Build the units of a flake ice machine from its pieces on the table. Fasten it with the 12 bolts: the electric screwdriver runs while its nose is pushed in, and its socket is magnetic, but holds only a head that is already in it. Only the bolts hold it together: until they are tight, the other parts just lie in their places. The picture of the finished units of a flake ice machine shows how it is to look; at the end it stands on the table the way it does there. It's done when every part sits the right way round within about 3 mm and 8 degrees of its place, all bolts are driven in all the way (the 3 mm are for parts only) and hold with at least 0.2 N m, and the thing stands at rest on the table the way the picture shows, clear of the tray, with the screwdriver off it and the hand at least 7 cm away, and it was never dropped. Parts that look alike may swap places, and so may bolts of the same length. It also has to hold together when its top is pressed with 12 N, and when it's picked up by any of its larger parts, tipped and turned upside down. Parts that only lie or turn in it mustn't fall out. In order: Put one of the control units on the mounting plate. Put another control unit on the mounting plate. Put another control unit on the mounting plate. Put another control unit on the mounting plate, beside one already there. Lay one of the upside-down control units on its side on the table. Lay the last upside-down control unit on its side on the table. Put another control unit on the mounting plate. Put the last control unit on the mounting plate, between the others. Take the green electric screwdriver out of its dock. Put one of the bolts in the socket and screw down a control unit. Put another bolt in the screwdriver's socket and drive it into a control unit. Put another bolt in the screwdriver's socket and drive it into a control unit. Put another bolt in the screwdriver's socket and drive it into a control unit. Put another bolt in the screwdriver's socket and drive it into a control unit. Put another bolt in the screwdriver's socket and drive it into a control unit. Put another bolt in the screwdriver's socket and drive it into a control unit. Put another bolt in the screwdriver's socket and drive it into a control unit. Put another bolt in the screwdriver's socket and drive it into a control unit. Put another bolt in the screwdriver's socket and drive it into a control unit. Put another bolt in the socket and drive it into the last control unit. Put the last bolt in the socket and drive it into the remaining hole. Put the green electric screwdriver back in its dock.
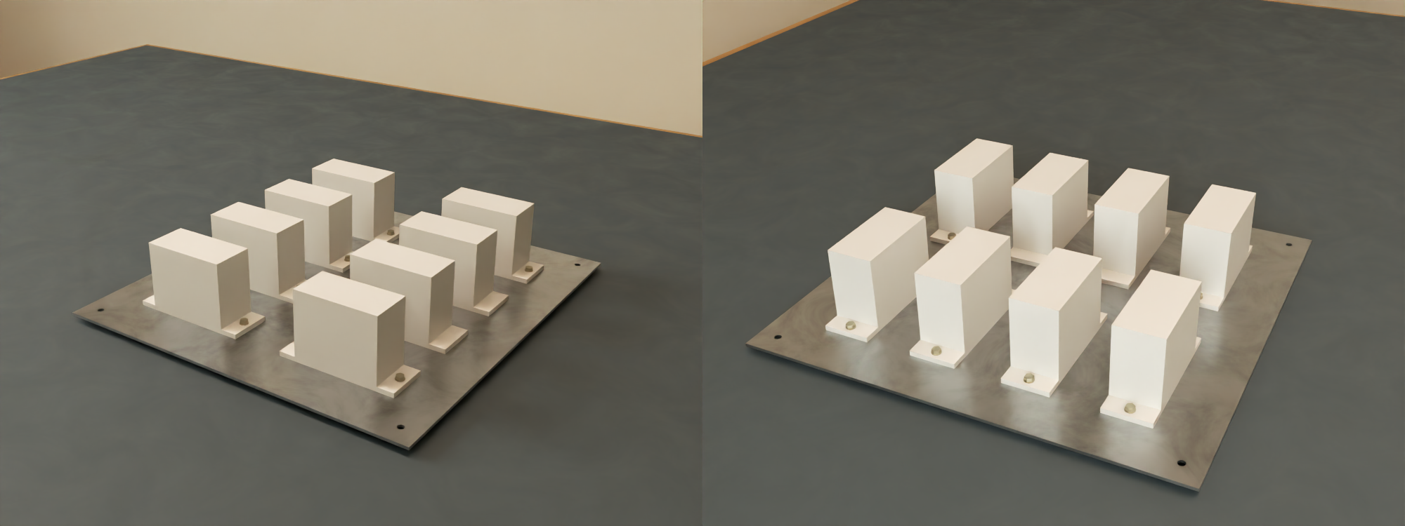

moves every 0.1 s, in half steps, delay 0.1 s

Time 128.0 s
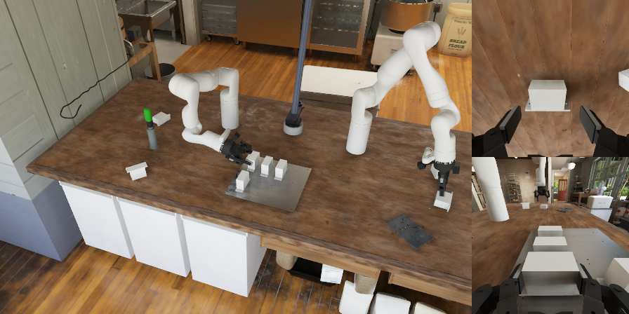C539 R515786601590523462461500408065e444692602 L702783540522597489548499588085e658638579

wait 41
R499502502 L499510497
R497506501 L497522496
R497508501 L496534495
R498508499 L497536496
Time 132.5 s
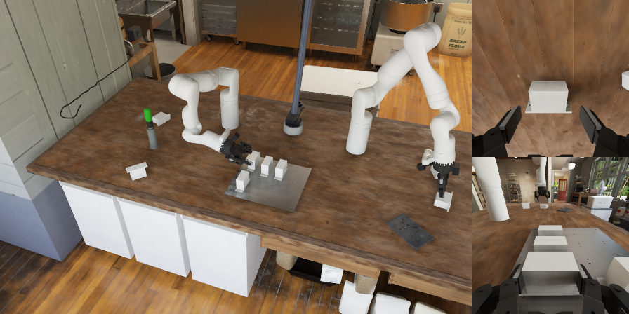C539 R514787601590523462461500408065e443693602 L702786540522597489548499588085e659641576

R500506500 L499536497
R500508500 L501534498
R500506500 L502528496
R500504500 L503522499
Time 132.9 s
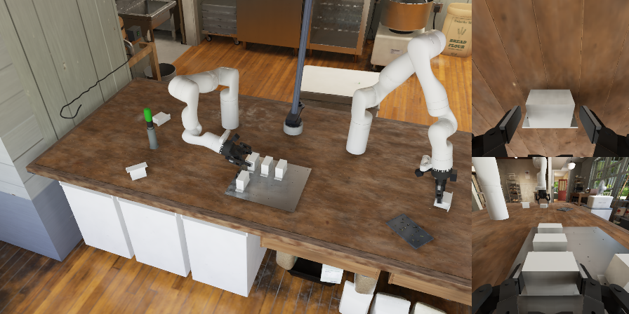C539 R514789601590523462461500408065e443695601 L702793539522597489548499588085e662645571

R500504500 L503514499
hold
R498504499
hold
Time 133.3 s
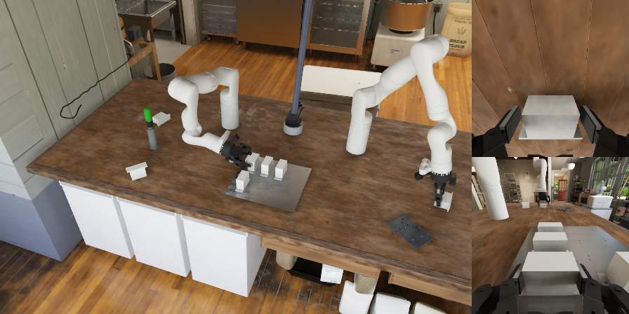C539 R514789601590523462461500408065e443695601 L702795539522597489548499588085e663646569

L500498500500500500460
L500498500500500500460
L500500500500500500460
L500500500500500500460
L498502499499500502490
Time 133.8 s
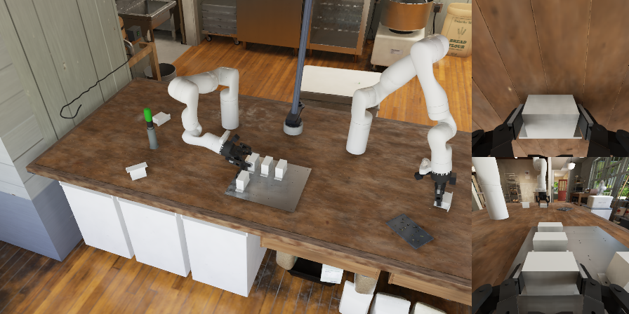C539 R514789601590523462461500408065e443695601 L702795539522597489548499588066e663646570

L500502500499500502490
L500502500500500500490
hold
hold
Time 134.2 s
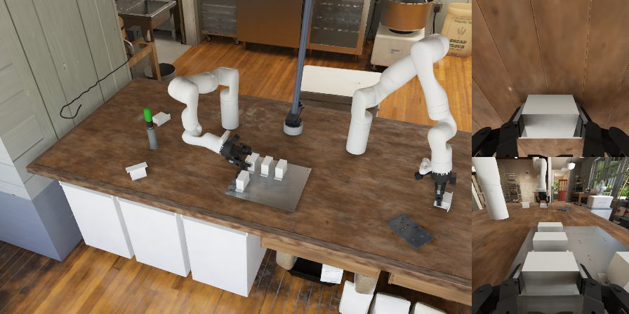C539 R514789601590523462461500408065e443695601 L702795539522597489548499588065e663646570

hold
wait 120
R500504500500500500520
hold
hold
